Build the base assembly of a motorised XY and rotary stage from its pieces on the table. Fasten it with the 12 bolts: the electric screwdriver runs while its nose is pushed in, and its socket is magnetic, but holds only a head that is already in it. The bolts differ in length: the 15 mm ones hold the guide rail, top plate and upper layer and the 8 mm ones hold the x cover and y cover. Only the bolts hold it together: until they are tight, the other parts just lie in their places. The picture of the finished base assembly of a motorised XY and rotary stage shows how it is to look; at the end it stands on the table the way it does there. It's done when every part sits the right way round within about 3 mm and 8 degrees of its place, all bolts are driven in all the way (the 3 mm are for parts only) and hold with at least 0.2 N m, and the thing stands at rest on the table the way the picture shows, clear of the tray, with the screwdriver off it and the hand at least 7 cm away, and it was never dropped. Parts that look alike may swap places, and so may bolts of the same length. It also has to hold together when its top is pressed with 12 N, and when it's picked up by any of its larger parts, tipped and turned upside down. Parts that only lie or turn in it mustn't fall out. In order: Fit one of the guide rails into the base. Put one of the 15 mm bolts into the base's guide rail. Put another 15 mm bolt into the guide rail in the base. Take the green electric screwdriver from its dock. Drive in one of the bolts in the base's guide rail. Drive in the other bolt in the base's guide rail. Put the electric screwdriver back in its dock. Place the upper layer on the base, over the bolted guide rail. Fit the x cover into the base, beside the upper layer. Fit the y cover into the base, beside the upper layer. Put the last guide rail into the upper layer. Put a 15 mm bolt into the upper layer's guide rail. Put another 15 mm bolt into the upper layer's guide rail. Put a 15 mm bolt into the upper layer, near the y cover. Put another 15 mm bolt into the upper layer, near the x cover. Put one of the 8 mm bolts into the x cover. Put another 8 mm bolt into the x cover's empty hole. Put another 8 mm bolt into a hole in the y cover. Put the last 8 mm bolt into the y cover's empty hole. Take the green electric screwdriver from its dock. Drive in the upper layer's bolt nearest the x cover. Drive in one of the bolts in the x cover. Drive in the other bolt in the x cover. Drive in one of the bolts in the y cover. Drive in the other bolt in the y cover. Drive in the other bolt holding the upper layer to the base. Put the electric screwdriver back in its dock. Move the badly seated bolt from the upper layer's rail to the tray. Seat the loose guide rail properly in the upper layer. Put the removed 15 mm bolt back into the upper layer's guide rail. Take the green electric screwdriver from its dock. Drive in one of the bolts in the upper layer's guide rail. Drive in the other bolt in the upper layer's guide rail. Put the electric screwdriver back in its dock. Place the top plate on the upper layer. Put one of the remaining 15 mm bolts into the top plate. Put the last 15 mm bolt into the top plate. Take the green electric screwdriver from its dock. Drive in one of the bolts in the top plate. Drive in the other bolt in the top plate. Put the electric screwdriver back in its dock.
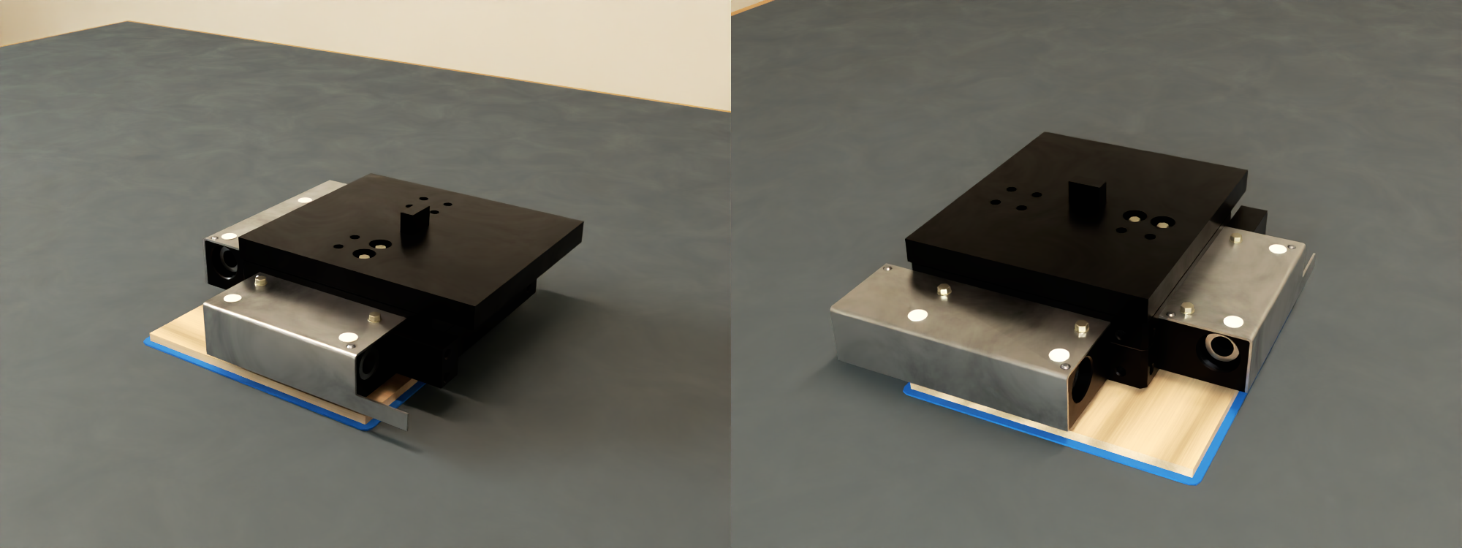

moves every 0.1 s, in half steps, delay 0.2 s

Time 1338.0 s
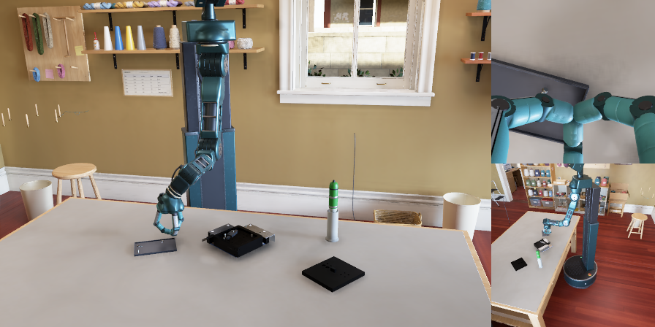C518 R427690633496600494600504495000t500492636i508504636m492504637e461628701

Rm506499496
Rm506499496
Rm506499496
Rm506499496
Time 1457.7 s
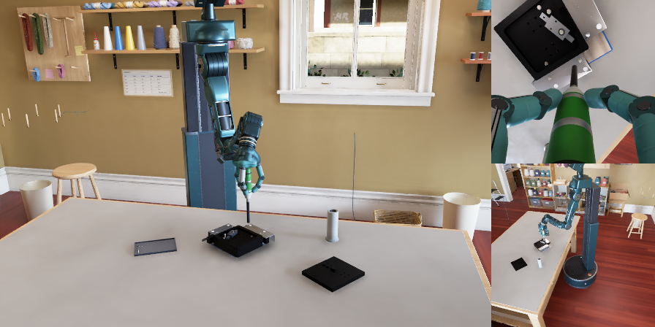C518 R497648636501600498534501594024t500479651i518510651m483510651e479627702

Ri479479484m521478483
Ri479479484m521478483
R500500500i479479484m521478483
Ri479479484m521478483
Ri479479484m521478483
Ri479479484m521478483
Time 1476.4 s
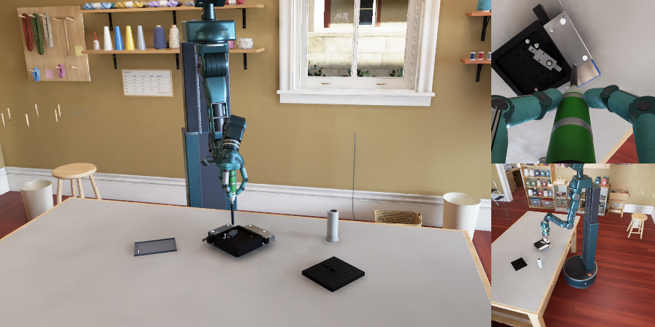C518 R484651639501600498534502594024t500479651i518510651m482510651e472630709

R500506500t500524487i478478483m522479483
R500508500i478478483m522479483
R500508500i478478483m522479483
R500508500t500525486i478478482m522479482
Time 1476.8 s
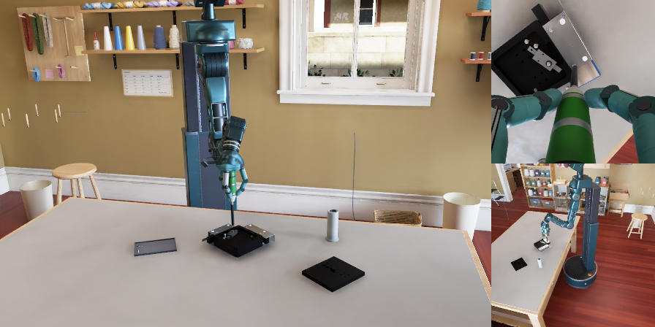C518 R484652639501600498534502594024t500479651i518510651m482510651e472630710

R500508500i478478482m522479482
R500510500i478478483m522479483
Rt500524487i478478483m522479483
R496510499i478478483m522479483
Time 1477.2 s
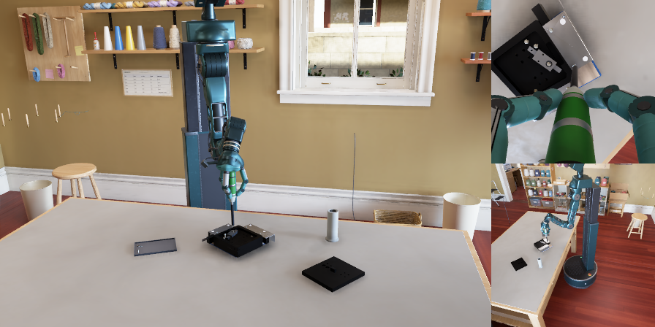C518 R484652639501600498534502594024t500479651i518510651m482510651e472630710

R494510498i478478483m522479483
R494510498t500525486i478478482m522479483
R498510499i478478483m522479483
R497510501i478478483m522479483
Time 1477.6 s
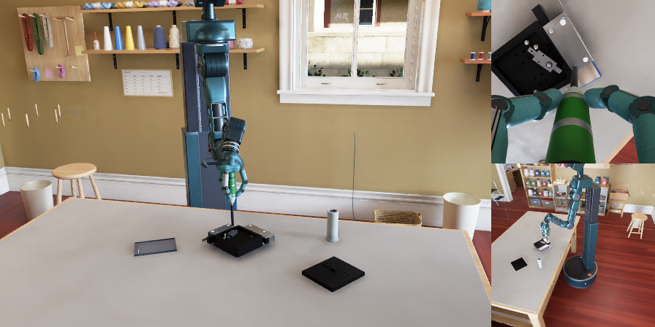C518 R484653639501600498534502594024t500479651i518510651m482510651e472630710

R497510501t500524487i478478483m522479483
R497512501i478478482m522479483
Ri478478483m522479483
Ri478478483m522479483
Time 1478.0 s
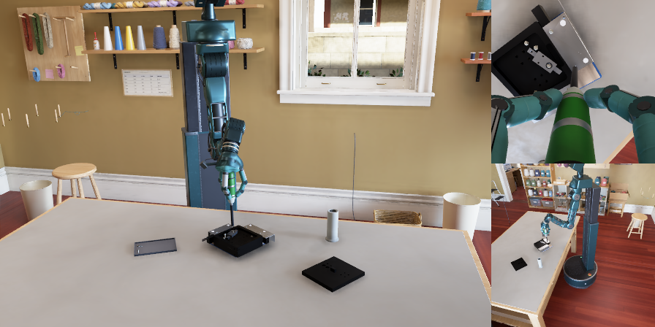C518 R483653639502600497534502594024t500479651i518510651m482510651e472630710

Ri478478483m522479483
Ri478478483m522479483
R500512500i478478483m522479483
Ri478478483m522479483
Ri478478483m522479483
Ri478478483m522479483
Ri478478483m522479483
Ri478478483m522479483
Ri478478483m522479483
Ri478478483m522479483
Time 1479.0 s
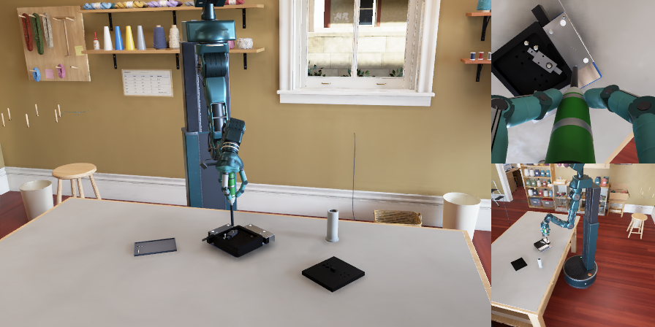C518 R483653639502600497534502594024t500479651i518510651m482510651e472630710

Ri478478483m522479483
Ri478478483m522479483
Ri478478483m522479483
Ri478478483m522479483
Ri478478483m522479483
Ri478478483m522479483
Ri478478482m522479482
Ri478478482m522479482
Ri478478483m522479483
Ri478478482m522479483
Ri478478482m522479483
Ri478478482m522479483
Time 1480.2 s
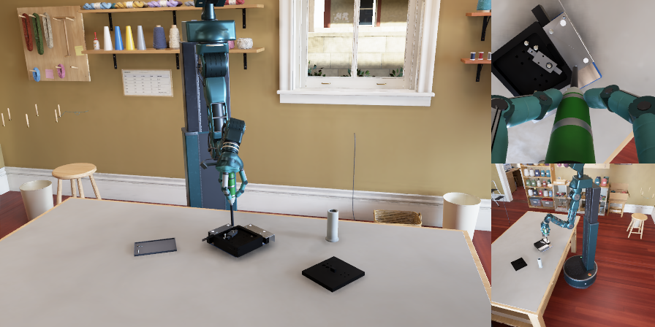C518 R483653639502600497534502594024t500479651i518510651m482510650e472630710

Ri478478483m522479483
Ri478478483m522479483
Ri478478482m522479483
Ri478478482m522479483
Ri478478482m522479483
Ri478478483m522479483
Ri478478483m522479483
Ri478478482m522479483
Ri478478482m522479483
R497502501i478478482m522479483
R497492501i478478482m522479483
R498492499i478478483m522479483
Ri478478483m522479483
Rt500525486i478478482m522479483
R499498502i478478482m522479483
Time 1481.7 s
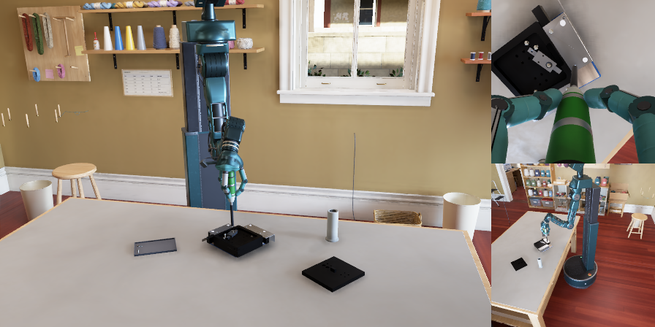C518 R483652639502600498534501594024t500479651i518510651m482510651e472630710

Rt500524487i478478482m522479483
Ri478478482m522479483
Ri478478482m522479483
Rt500525486i478478482m522479482
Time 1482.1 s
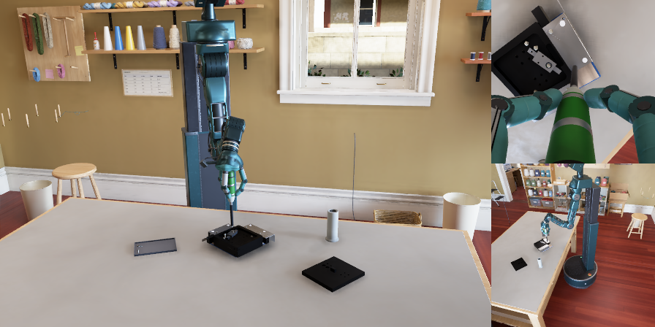C518 R483652639501600498534502594024t500479651i518510651m482510651e472630710

Ri478478482m522479483
R500502500i478478482m522479482
R499508497t500524487i478478482m522479483
R498512499i477478483m522479483
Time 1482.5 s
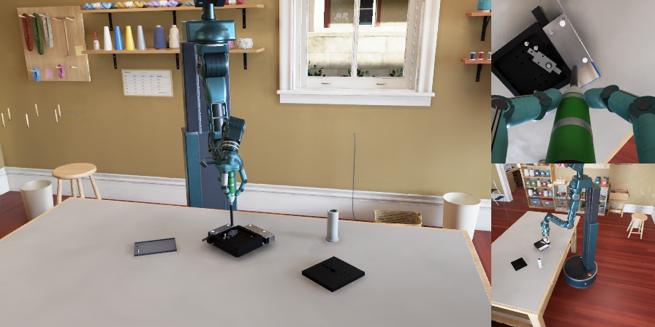C518 R483652639501600498534502594024t500479651i518510651m482510651e472630710

R498512499t500525486i477478482m522479483
R500512500i477478482m522479483
R501514498i477478482m522479483
R500514500t500524487i477478482m522479483
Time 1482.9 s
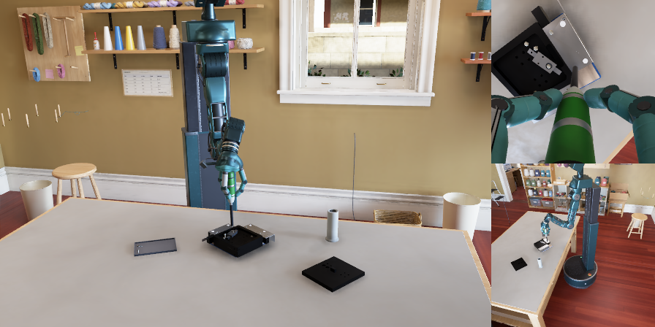C518 R483653639501600498534502594024t500479651i518510651m482510651e472630710

Ri477478482m522479483
R500514500i477478482m522479483
Ri477478482m522479483
R500516500i477478482m522479483
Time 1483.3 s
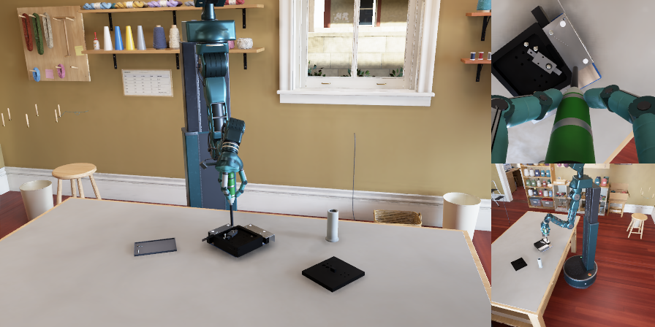C518 R483653639501600498534502594024t500480651i518510651m482510650e472630710

Ri477478482m522479483
Rt500524486i477478482m522479483
Ri477478482m522479483
Rt500524487i477478482m522479483
R500514500i477478482m522479483
Rt500523487i477478482m522479483
Ri477478482m522479483
R500516500t500524487i477478482m522479483
Ri477478482m522479483
Ri477478482m522479483
Rt500523487i477478482m522479483
Ri477478482m523480483
Rt500524487i477478482m523480483
Ri477478482m523480483
Ri477478482m523480483
Rt500523487i477478482m523480483
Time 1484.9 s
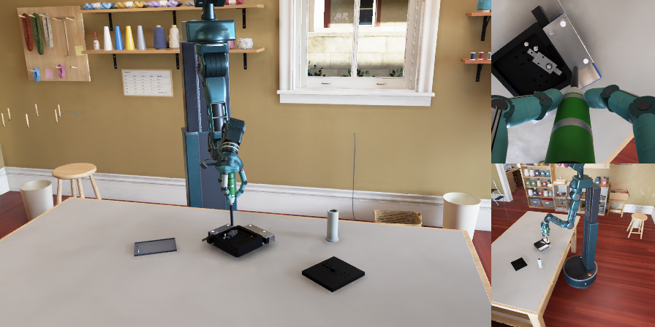C518 R483653639501600498534502594024t500480651i518510651m482510650e472630710

Ri477478482m523480483
R500518500t500524487i477478482m523480483
Ri477478482m523480483
Rt500522488i472484481m528484481
hold
R500516500
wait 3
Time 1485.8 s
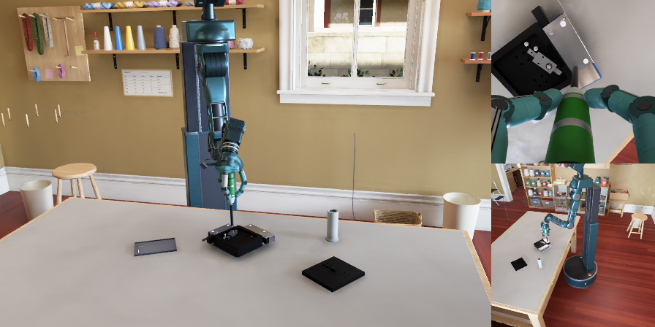C518 R483653639501600498534502594024t500480651i518510651m482510650e472630710

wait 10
R500506500
R500494500
R500486500499500502500
R500486500
